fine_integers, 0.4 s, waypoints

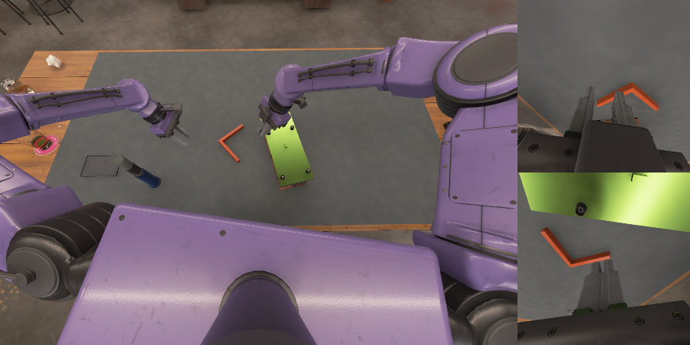R 480 46 166, -12 32 -94, -77 -63 -12, 4. L 433 329 122, -4 -39 -92, 99 -10 0, 27. Base. Camera 105 8 732, 36 5 -93, 14 -99 0
48028,4624,16594,-26057,12109,3627,447,43322,32921,12247,21090,19052,-4312,2657,0,0,0

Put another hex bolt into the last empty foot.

53875,2702,12320,-30620,6017,373,18,43070,44137,11660,21681,18485,-4572,2657,-12,-4,-3
